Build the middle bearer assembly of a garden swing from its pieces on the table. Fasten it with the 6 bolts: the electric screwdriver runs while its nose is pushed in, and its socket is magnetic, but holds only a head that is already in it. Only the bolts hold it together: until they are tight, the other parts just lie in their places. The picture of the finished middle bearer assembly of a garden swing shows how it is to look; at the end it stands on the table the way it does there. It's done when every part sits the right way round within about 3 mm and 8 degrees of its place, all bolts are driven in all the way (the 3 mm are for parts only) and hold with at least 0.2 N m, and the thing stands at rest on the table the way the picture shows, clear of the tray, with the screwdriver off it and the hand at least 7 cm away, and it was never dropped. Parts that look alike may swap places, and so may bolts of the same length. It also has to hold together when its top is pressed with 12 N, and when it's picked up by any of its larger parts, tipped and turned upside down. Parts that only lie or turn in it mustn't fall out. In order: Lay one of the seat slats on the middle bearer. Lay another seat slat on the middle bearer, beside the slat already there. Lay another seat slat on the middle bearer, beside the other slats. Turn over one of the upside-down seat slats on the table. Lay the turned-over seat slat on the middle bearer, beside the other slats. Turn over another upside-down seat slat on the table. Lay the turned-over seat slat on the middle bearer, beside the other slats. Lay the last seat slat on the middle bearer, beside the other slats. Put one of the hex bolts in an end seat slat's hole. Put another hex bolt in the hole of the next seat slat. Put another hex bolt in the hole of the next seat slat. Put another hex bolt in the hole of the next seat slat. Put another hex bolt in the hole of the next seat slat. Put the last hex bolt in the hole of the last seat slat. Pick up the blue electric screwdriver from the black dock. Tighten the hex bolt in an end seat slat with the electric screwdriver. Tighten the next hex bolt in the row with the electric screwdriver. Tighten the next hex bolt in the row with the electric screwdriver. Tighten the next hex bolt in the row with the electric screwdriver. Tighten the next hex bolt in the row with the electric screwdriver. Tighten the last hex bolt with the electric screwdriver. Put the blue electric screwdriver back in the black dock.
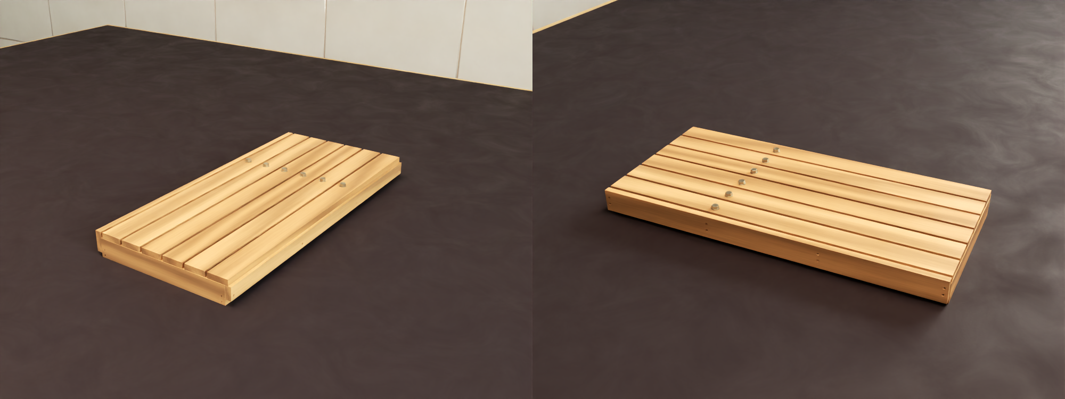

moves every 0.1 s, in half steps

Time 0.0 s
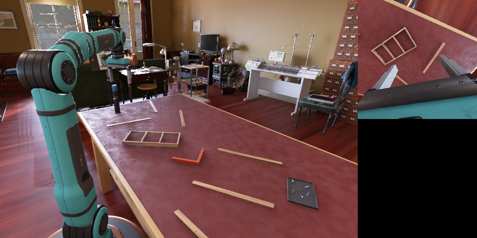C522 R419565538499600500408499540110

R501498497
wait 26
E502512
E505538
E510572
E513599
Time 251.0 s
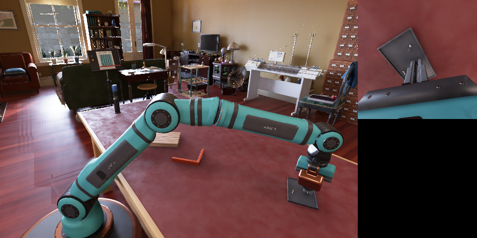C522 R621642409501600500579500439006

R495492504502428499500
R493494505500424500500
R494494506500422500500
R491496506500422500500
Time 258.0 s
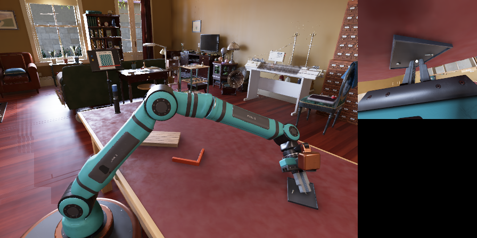C522 R620643409512567427599500516011

hold
R498500498500500500497
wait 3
R498496500
R498492500
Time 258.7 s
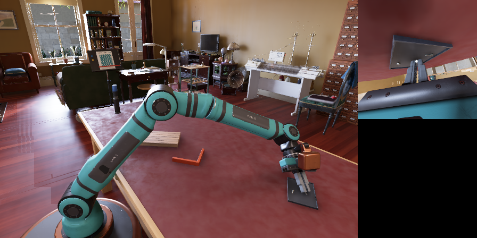C522 R620643409512567427599500516006

R498482500
R496470499
R496466497
R498470498
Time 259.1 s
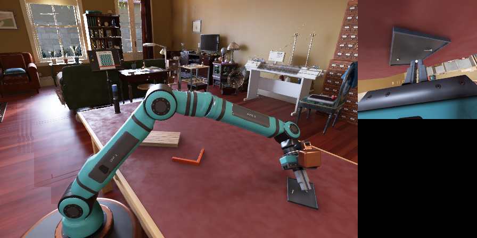C522 R619640409512567427599500516006

R498480498
hold
hold
hold
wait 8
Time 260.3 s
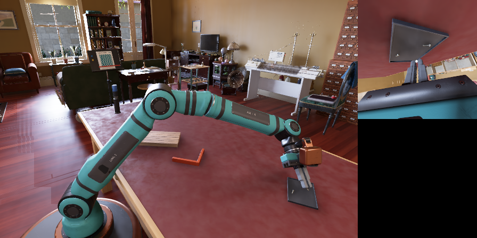C522 R620637409512567427599500516006

R493494503502500500500
R489492508504498501500
R475488518506494501500
R459488528510490502500
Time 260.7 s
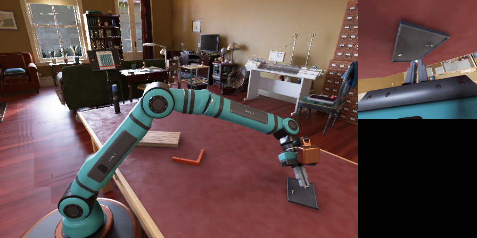C522 R617637411513569429598500518006

R440488542514486502500
R422488556520482504500
R406490566523480505500
R396492572525478506500
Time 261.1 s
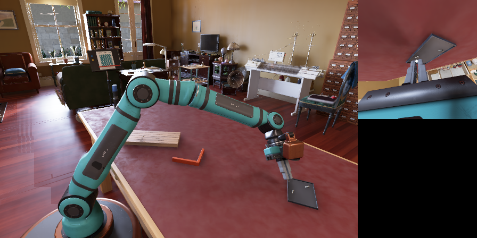C522 R604635421518577439596500528006

R392494574527476507500
R391496575527476508500
R388496575526476511500
R387494578525476512500
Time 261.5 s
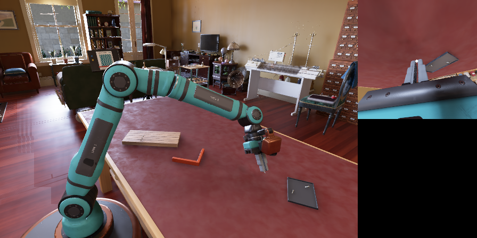C522 R585635434522586453591499542006

R387494579525474513500
R386494580524476514500
R385494579524476515500
R385494579525476517500
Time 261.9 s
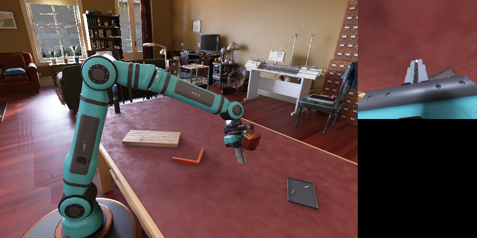C522 R566635448521593469584500555006

R385494577525476516500
R388494576525476517500
R389496580521474518500
R391496582521474519500
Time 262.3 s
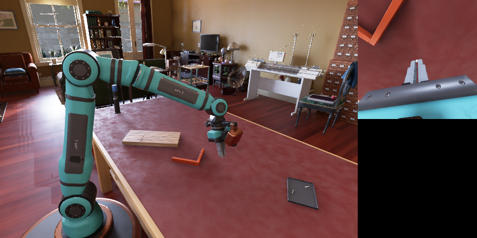C522 R549634460516597483576499565006

R390494582520474520500
R390494580522476520500
R385492577520476523500
R385492576519476523500
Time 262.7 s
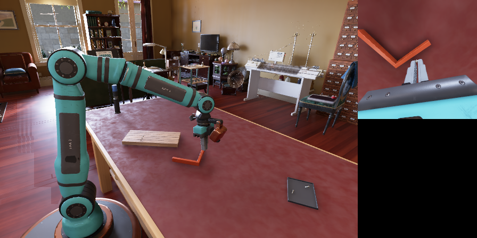C522 R527634476505600497564499577006

R384492576517476523500
R385490577517474522500
R384492579517474522500
R383492577515474526500
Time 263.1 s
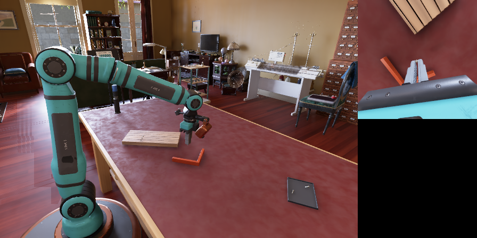C522 R507633489492600506551499586006

R381494577514476526500
R381492573513476527500
R379490571513476525500
R381490571512474525500
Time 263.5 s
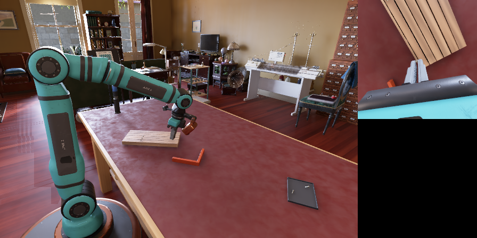C522 R487632502477597511539499592006

R382488574509474526500
R379486574509476529500
R381488573508476529500
R383490569508476527500
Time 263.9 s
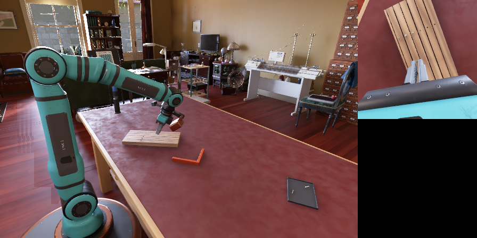C522 R469631513462592511526499596006

R395498564507478525500
R410506554505482521500
R430512540503486518500
R452518528502490512500
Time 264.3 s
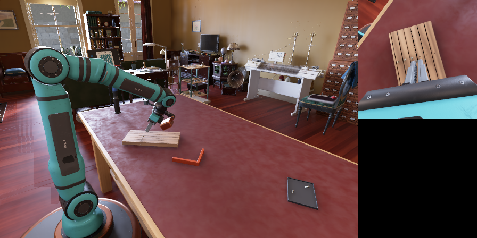C522 R451632524449586508514499599006

R472520516501494508500
R487520508
R494514503
R498508500
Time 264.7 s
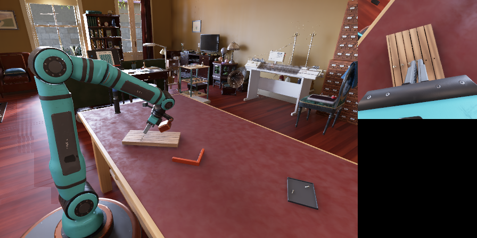C522 R449635525447584507512499599006

hold
hold
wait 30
R498500498
R498502500
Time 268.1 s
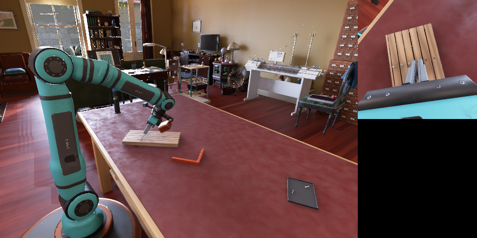C522 R449636525447584507512499599006

R498504500
hold
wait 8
R498500498
hold
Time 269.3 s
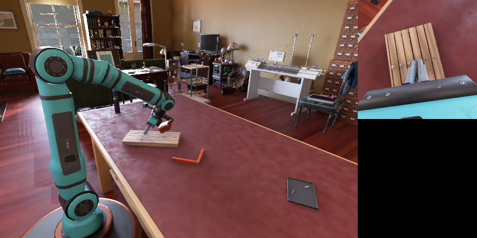C522 R449637525447584507512499599006

hold
R498500498
hold
hold
hold
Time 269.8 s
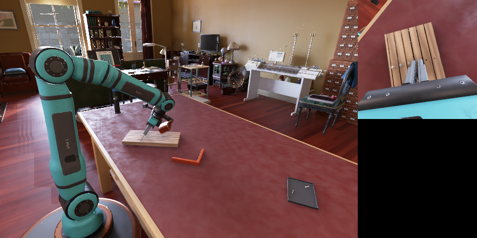C522 R449637525447584507512499599006

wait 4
R500498500
R500500500
hold
R498500500
hold
R496500498
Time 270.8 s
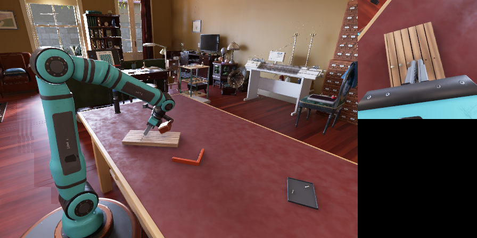C522 R449637525447584507512499599006

hold
R500498496
R502498498
hold
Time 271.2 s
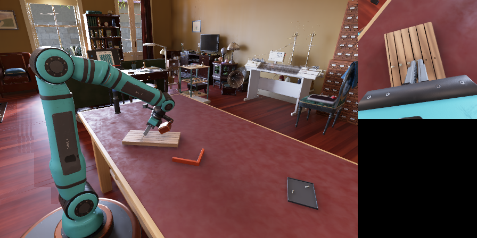C522 R449638525447584507512499599006

R500500500
R498498502
hold
hold
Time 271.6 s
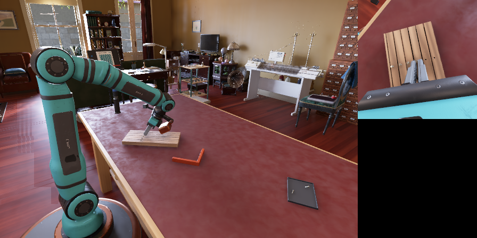C522 R449638526447584507512499599006

R496500498
hold
R496500497
R500500498
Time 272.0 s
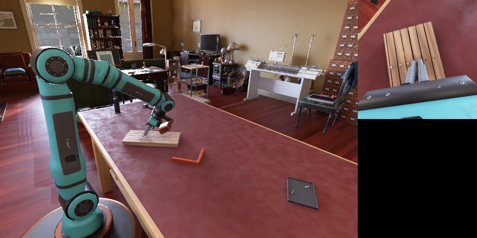C522 R449638525447584507512499599006

R500500498
hold
hold
hold
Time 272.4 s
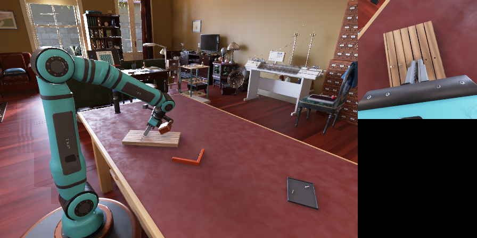C522 R449638525447584507512499599006

hold
hold
hold
hold
